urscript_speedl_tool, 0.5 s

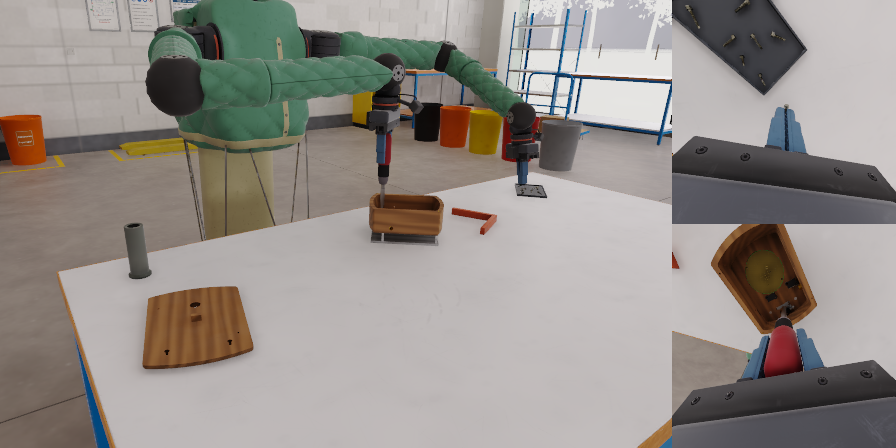R 124 267 1238, 0 100 0, -39 0 -92, 35. L 621 414 1571, 12 99 -12, 28 -15 -95, 2. Camera 477, 0 34 94, 100 -1 0

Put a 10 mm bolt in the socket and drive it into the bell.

speedl(in_tool([0.001, 0.000, 0.001, 0.00, 0.00, 0.00]), a=5) # right
rq_move(253) # right
speedl(in_tool([-0.221, 0.081, -0.037, -0.58, 0.16, 0.96]), a=5) # left
rq_move(255) # left
